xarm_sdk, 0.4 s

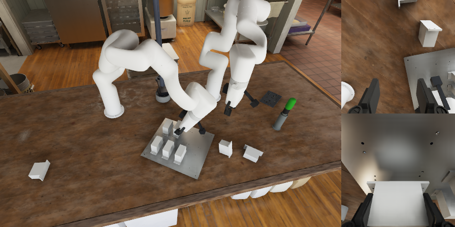R 342 31 831, -28 -37 -88, 79 -61 0, 66. L 400 260 982, 0 0 -100, 64 -76 0, 55. Camera 989 -172 1624, -68 16 -71, 22 98 0
right.set_servo_cartesian([342.2, 31.1, 830.5, 179.8, 28.0, 52.5])
right.set_gripper_position(627)
left.set_servo_cartesian([399.6, 260.5, 982.1, -180.0, 0.1, 40.1])
left.set_gripper_position(521)

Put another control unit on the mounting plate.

right.set_servo_cartesian([341.1, 32.0, 817.1, 179.8, 28.0, 52.5])
right.set_gripper_position(536)
left.set_servo_cartesian([399.5, 260.6, 982.1, -180.0, 0.0, 40.1])
